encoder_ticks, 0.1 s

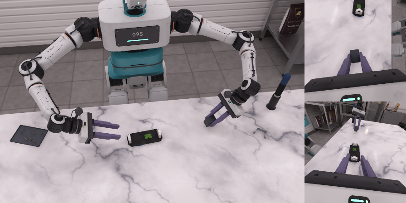R joints 65 56 -76 84 -41 64 -84, 487 -146 854, -3 88 -48, 100 2 -3, 44. L joints 63 66 -67 87 110 -81 -55, 461 304 807, -4 -51 -86, -94 -27 20, 32. Torso joints 277. Base. Camera 1164 -101 1821, -65 11 -76, 16 99 0
2783,2688,1189,3002,1587,2781,1094,44,2767,2797,1288,3039,3296,1131,1420,32,277,0,0,2048

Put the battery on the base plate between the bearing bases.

2900,2735,1124,3026,1496,2823,1205,44,2780,2836,1249,3068,3330,1212,1671,1,275,0,0,2048
